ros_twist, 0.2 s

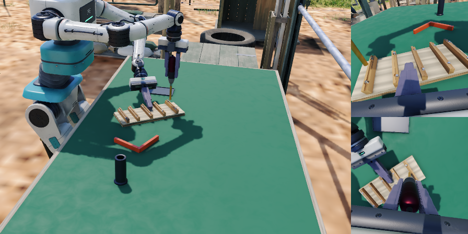R 540 -33 948, 0 1 -100, 99 -11 0, 33. L 450 -72 791, 41 -79 -45, -89 -45 0, 0. Base. Camera 729 -1654 1598, -9 88 -47, 99 13 6

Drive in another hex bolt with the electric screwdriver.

right_twist: {linear: {x: 0.020, y: -0.025, z: -0.049}, angular: {x: 0.00, y: 0.00, z: 0.00}}
right_gripper: {position: 0.000}
left_twist: {linear: {x: 0.000, y: 0.000, z: 0.000}, angular: {x: 0.00, y: 0.00, z: 0.00}}
left_gripper: {position: 0.000}
cmd_vel: {linear: {x: 0.000, y: 0.000}, angular: {z: 0.00}}
